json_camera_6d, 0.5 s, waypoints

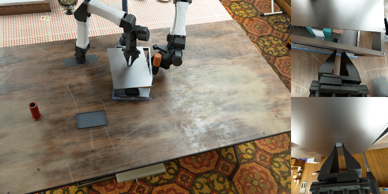R -89 -184 1643, -3 93 36, 98 -5 21, 17. L 21 -206 1770, -77 43 48, -5 -78 62, 16. Camera 2071, 9 -62 -78
{"right": {"position": [-0.089, -0.184, 1.643], "rotation": [-0.217, -0.356, 0.909, 0.976, -0.049, 0.213], "gripper": 0.017}, "left": {"position": [0.021, -0.206, 1.770], "rotation": [-0.638, -0.452, -0.623, -0.052, -0.783, 0.620], "gripper": 0.016}}

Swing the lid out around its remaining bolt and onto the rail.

{"right": {"position": [-0.100, -0.176, 1.636], "rotation": [-0.282, -0.349, 0.893, 0.959, -0.116, 0.258], "gripper": 0.007}, "left": {"position": [0.021, -0.206, 1.770], "rotation": [-0.640, -0.452, -0.621, -0.049, -0.783, 0.620], "gripper": 0.006}}
